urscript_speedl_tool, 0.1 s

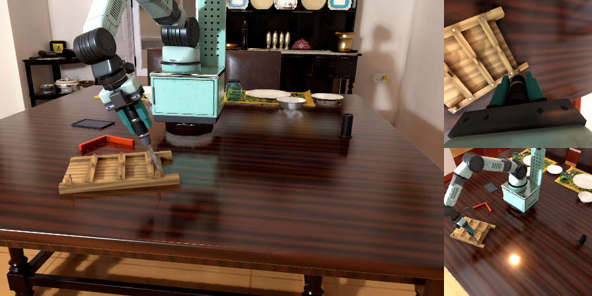R -211 266 938, 39 91 18, 92 -38 -7, 34. Camera 429, 0 33 94, 100 -1 0

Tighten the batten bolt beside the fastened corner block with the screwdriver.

speedl(in_tool([-0.009, 0.042, -0.037, 0.45, 0.02, 0.15]), a=5)
rq_move(189)
